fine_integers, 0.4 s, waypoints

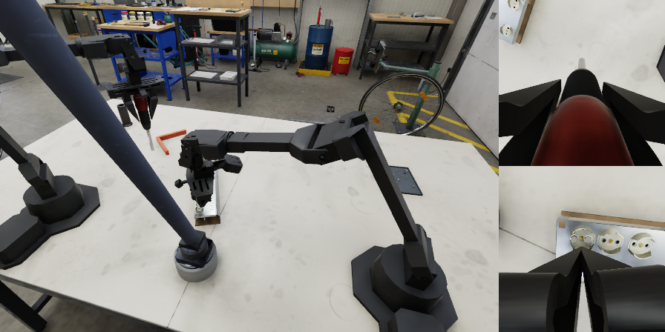R 139 37 61, 1 -1 -100, 84 54 0, 0. L 287 274 226, 1 1 -100, -75 66 1, 34. Camera -310 -211 571, 77 20 -60, 26 -97 1
13898,3737,6077,15034,27427,-66,0,28668,27355,22595,-12899,28530,169,3449

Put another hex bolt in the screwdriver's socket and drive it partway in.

13901,3735,6101,15037,27440,-66,0,28675,27344,22591,-12887,28536,179,2354
